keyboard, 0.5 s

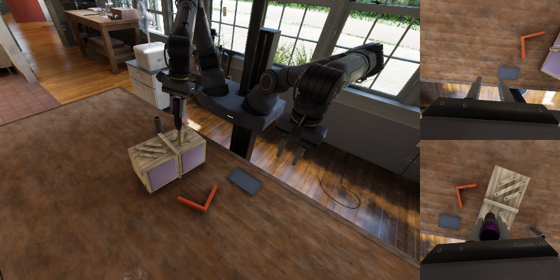R -106 394 609, -8 98 -16, -90 0 44, 29. L 243 382 380, 0 100 0, -76 0 65, 36. Base. Camera 725, 3 65 76, 100 -5 0

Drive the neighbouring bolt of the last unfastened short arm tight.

R> r17 x10
